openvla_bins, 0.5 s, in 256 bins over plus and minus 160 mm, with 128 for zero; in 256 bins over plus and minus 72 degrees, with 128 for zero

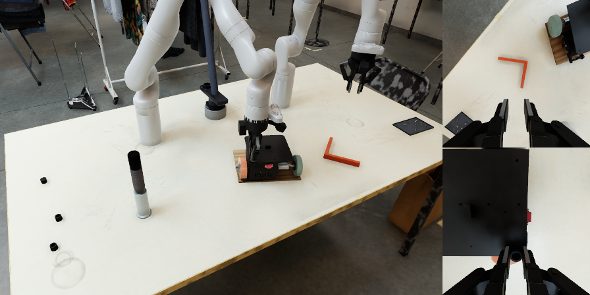R 108 17 1111, 0 81 59, 8 59 -81, 18. L 458 -211 1146, -1 81 59, -96 -18 23, 24. Camera 787, 1 -81 -59

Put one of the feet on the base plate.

128 128 128 128 128 128 95 128 128 128 128 128 128 72
